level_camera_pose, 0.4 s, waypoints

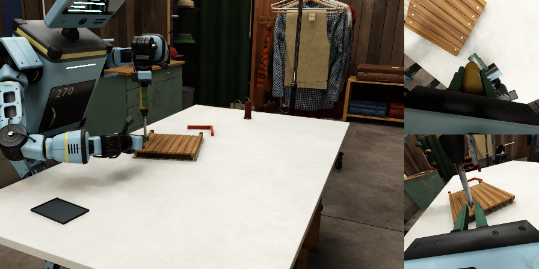R -220 458 1463, 42 16 90, 91 0 -42, 15. L -216 315 1472, -1 100 0, 23 0 -97, 34. Base. Camera 1328, 0 29 96, 100 -2 0
R445615616542516590591500458015 L446579618499600500523500403034 B500500500

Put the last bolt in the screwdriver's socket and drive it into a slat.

R445615615541516590591500458015 L446575619499600499524499403025
